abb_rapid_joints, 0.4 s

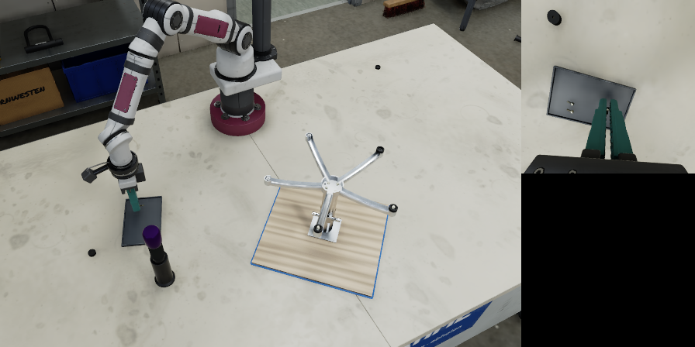R joints 59 48 92 -15 48 -152, 224 -386 34, -2 -1 -100, -99 14 2, 5. Camera 1041 -421 1014, -59 28 -75, 43 90 0
MoveAbsJ [58.9,47.5,91.9,-14.8,47.6,-151.6], vmax, fine, tool0;
g_MoveTo 5.2;

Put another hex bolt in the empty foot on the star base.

MoveAbsJ [44.3,41.4,97.3,-31.1,55.4,-138.6], vmax, fine, tool0;
g_MoveTo 0.4;
